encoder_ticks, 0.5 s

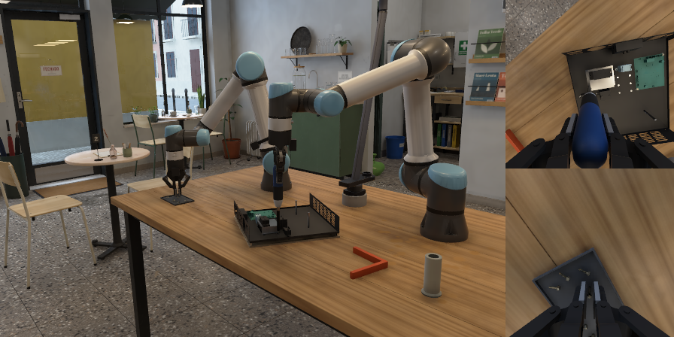R joints -41 14 127 140 90 81, 489 -613 33, 0 0 -100, -85 52 0, 8. L joints 26 7 102 111 90 -11, 478 64 222, 3 -2 -100, -61 -79 0, 32. Camera 1423 1109 567, -61 -76 -22, -78 63 -3
1584,2204,3491,3645,3071,2965,8,2345,2129,3204,3308,3069,1920,32

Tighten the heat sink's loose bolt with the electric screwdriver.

1584,2203,3491,3646,3071,2965,9,2344,2131,3204,3309,3068,1919,0
